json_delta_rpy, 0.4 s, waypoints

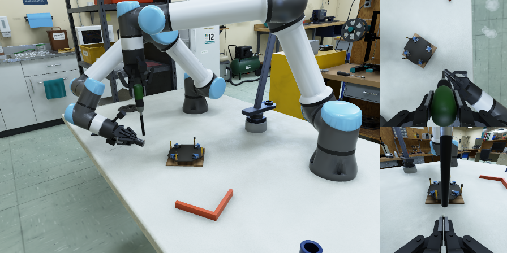R 554 -98 826, -69 57 -44, 64 77 0, 2. L 536 -81 1036, 0 0 -100, 100 -9 0, 36. Camera 917 860 1295, -50 -78 -38, -83 55 -5

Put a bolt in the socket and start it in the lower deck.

{"right": {"position": {"x": 0.0, "y": 2.3, "z": 0.0}, "grip": 0.00}, "left": {"position": {"x": 0.1, "y": 0.0, "z": -7.1}, "rotation": {"roll": -0.2, "pitch": 0.0, "yaw": 0.0}, "grip": 0.31}}
